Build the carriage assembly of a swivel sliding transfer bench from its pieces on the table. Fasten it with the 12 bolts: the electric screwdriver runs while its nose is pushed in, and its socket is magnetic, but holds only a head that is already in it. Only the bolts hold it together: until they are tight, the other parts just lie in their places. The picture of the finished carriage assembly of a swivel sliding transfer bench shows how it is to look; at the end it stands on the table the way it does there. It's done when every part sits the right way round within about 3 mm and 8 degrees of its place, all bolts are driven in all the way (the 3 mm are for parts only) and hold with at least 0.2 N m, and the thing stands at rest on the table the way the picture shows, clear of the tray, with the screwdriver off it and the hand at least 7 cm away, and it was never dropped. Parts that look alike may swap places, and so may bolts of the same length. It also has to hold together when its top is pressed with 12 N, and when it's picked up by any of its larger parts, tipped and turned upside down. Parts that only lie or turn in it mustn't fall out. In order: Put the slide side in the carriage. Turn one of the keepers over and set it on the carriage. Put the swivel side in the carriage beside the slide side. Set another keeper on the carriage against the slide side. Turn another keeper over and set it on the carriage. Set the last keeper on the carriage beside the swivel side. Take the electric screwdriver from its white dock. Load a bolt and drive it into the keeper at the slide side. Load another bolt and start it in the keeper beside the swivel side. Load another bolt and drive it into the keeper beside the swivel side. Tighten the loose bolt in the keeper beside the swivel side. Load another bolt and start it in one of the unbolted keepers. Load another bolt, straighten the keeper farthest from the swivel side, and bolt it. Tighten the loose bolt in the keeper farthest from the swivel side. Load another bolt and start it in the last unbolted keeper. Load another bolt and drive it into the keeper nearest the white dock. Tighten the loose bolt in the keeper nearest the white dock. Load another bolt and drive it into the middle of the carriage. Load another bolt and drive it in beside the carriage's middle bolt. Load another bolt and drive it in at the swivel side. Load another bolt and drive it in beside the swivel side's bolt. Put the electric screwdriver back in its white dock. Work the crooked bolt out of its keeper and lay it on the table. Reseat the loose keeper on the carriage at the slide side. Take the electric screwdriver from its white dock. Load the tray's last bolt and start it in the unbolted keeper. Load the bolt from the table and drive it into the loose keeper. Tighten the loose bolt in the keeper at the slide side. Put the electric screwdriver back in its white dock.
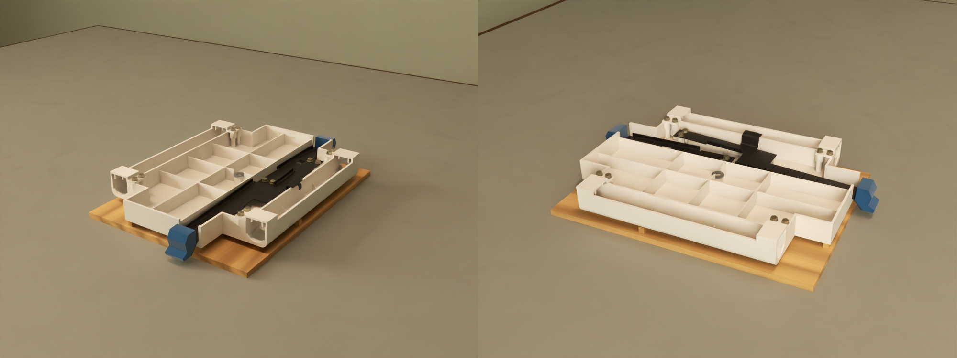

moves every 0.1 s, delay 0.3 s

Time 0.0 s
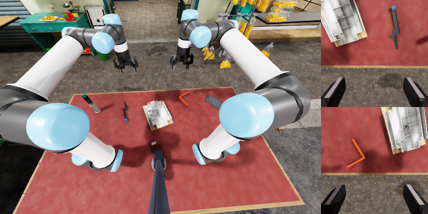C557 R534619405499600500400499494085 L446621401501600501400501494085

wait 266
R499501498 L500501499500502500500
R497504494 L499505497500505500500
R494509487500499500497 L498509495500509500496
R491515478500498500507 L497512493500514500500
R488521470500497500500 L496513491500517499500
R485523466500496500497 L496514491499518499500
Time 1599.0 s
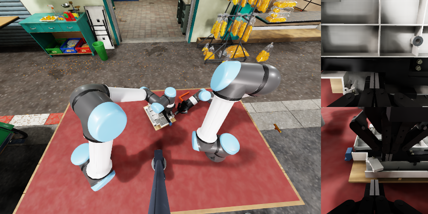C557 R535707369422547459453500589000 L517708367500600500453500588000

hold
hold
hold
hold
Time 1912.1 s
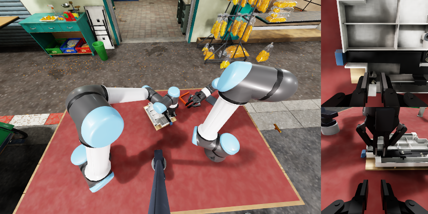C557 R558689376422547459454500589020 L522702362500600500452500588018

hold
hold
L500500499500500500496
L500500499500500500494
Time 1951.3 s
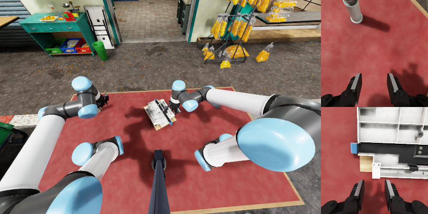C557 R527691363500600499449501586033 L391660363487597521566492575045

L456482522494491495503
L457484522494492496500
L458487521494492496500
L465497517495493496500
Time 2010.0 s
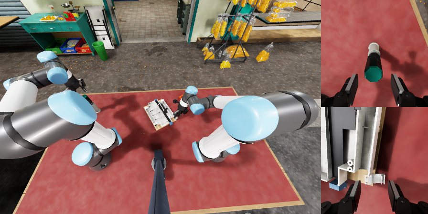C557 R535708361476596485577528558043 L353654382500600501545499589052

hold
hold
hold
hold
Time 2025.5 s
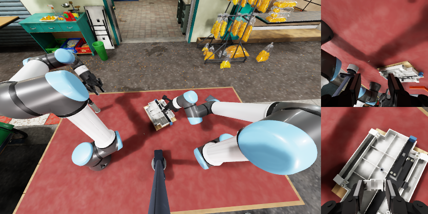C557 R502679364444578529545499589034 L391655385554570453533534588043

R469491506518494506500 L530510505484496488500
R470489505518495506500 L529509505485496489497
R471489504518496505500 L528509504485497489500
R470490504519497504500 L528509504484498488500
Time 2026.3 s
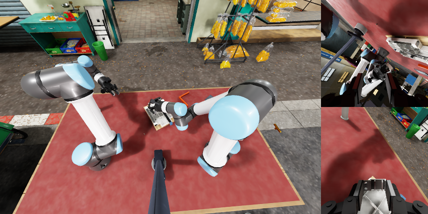C557 R477671368430549552535460585034 L415663388573526437541558570037

R471490504519497504500 L528508502484498489500
R474492504517498503500 L528507499487498491500
R480494503514499503500 L528503491491499494500
R487496502509499503500 L525498486495499497503
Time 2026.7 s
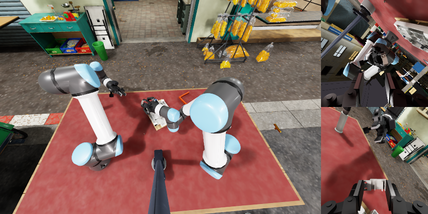C557 R464666369426530560534440572034 L428666389577499436548566557034

R494498501504499501500 L519498487498499499503
L511498491500499500494
L505499496500500500500
hold
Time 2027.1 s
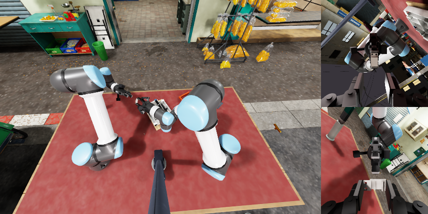C557 R457664371424517562535429562034 L439667385577486438553569550037

R500500501
hold
hold
hold
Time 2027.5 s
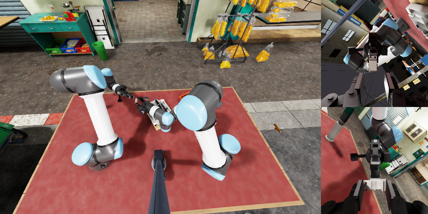C557 R456663370423517562534429561034 L441667384577486438553569550032

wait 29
L501500499
L504499497
L508497493500500500503
L512496489
L516495486500500500496
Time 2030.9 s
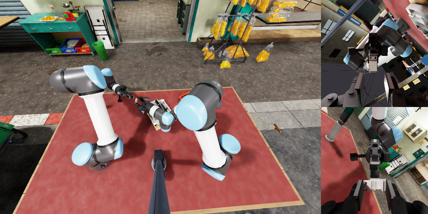C557 R456663371423517562534429561034 L442667383577486438553569550032

L516495487
L513496490500500501500
L509497493
L507498495
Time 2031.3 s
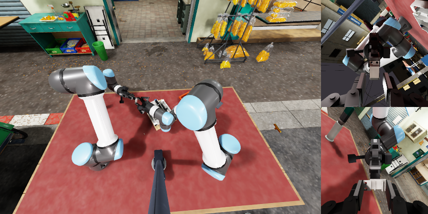C557 R456663371423517562534429561034 L448665378577485438553569550029

L505499496
L504499497
L503499498
hold
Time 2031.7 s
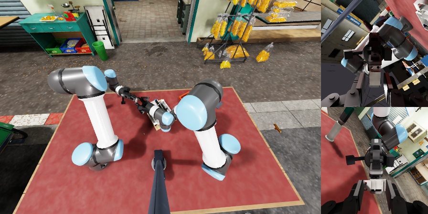C557 R456663371423517562534429561034 L452664375577486438553569550029

hold
L499500500500500500494
hold
hold
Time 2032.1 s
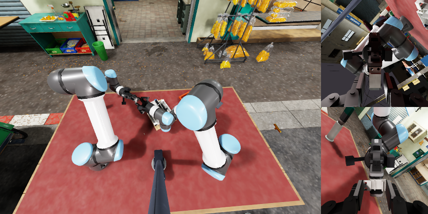C557 R456663371423517562534429561034 L452663374577486438553569550029

hold
L500500500500500500476
hold
hold
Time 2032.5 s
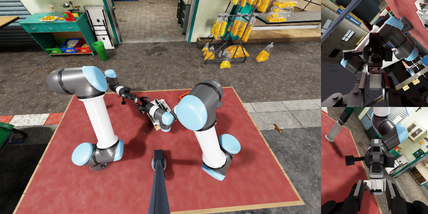C557 R456663371423517562534429561034 L452663374577486438553569550023

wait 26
R500501500500501500515
hold
R500500500
hold
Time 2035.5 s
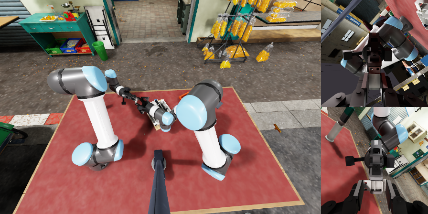C557 R456663371423516562534429561034 L452664374577486438552569550017

hold
hold
hold
hold
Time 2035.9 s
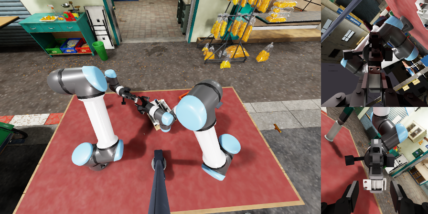C557 R456663371424516563535429561050 L452663374577486438553569550017

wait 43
R504499497 L496501504
R509498492 L493502508
R516496486 L499505507503500505500
R523494481 L509507505505500511500
R528485482 L519508501507499514500
R530476487 L525509498508498516500
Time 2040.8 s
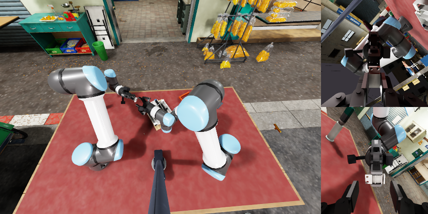C557 R460663367424516563535429561050 L451665377577489438551570551017

R529468494 L527509496508498517500
R528463499 L528508495509498517500
R528460502 L529508494509498518500
R527460502 L529509494509498518500
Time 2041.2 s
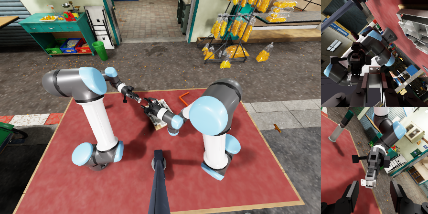C557 R473653361424516563535429561050 L461668376578512439534573558017

R529459502 L529509494509498517500
R531459501 L528508495509497517500
R530460502 L528507495509497517500
R528460502 L528508495510497517500
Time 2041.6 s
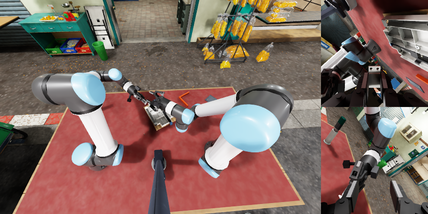C557 R487633362424516562535429561050 L475672374572541444513571569017

R528459503500500500500 L529509494510497517500
R528460503 L529508494510496516500
R528461502 L528508494510496516500
R527462501 L527508494510496516500
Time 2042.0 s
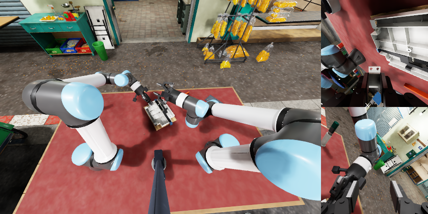C557 R498618363423516562535429561050 L486675372562562451496564577017

R525464500 L527508494510496516500
R524466501 L528509494510496516500
R518475501 L528509495510496515500
R511484501 L529509495511496515500
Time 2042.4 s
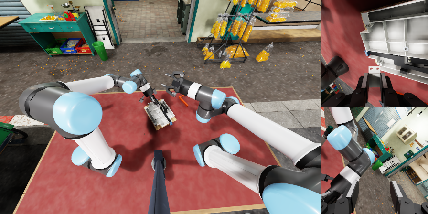C557 R511599363423516562535429561050 L500679368545582465477548584017

R505493500 L528509495511496515500
R502497500 L528509495511496515500
L527508495510496515500
L527508496510496515500
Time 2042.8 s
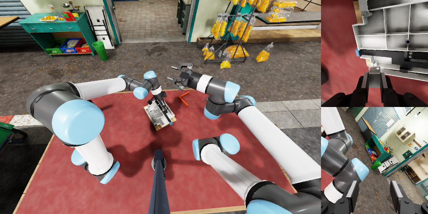C557 R515593364423516562535429561050 L511682366529593479464531588017

L525511496510496514500
L522516496509497513500
L515524498506498509500
L506529499503499504500
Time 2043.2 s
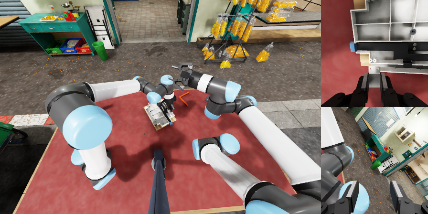C557 R515593364424516562535429561050 L522686364508599494454510588017

L502525499
L500519500501500500500
L500510500
hold
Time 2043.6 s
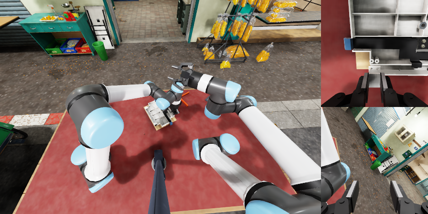C557 R515593364424516562535429561050 L527697363500600499452501588017

hold
hold
hold
hold
hold
